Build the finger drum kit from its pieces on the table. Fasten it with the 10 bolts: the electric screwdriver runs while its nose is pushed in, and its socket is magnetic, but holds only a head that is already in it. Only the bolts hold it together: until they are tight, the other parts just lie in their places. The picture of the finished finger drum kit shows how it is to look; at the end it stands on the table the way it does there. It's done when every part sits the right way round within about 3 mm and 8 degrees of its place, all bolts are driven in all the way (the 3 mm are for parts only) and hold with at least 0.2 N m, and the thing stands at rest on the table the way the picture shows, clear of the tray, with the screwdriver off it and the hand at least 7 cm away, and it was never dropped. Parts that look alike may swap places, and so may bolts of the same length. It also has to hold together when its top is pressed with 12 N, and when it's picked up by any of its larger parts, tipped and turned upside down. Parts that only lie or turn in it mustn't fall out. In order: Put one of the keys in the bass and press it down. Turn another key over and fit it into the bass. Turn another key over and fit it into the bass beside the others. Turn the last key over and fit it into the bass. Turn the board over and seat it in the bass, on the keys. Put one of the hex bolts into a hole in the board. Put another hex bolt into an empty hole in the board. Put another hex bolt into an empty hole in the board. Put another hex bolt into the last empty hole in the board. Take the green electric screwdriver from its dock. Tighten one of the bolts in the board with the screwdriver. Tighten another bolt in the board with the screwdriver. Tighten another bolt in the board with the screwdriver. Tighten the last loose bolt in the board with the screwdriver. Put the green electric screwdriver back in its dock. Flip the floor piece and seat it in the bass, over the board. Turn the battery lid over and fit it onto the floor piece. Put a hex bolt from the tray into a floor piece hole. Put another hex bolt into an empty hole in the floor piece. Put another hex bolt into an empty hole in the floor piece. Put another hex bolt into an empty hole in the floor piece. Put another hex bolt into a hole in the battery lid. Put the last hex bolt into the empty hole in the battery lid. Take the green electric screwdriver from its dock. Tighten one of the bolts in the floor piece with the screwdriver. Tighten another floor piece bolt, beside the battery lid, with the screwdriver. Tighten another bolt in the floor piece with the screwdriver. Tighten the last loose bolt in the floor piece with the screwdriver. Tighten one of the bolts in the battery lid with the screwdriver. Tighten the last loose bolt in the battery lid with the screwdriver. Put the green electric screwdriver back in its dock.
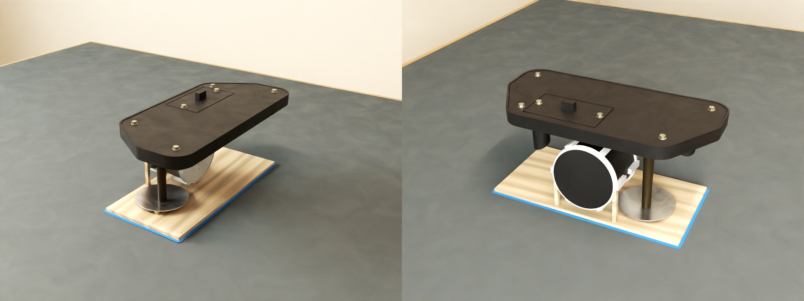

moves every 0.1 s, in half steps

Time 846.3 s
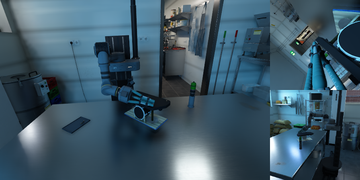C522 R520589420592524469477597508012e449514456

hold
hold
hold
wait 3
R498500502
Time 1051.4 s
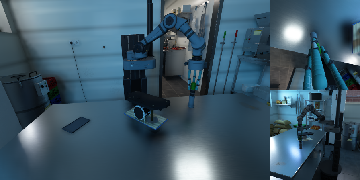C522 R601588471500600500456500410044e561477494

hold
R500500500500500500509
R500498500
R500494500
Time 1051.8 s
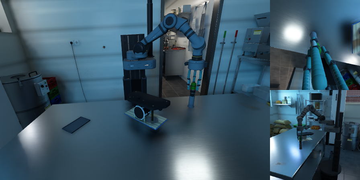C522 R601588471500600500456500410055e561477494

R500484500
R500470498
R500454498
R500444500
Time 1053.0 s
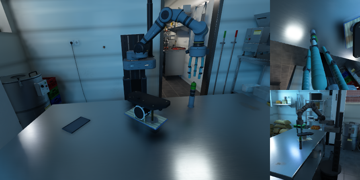C522 R601566470500600500456500410054e555467498

hold
hold
hold
hold
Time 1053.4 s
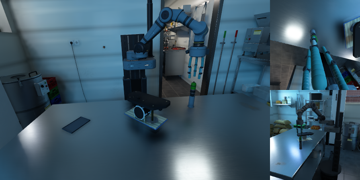C522 R601566471500600500456500410054e555468498

hold
hold
hold
hold
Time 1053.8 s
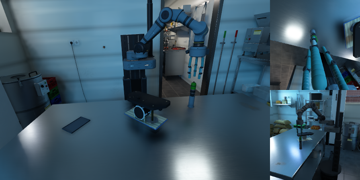C522 R601566471500600500456500410054e555468498

done
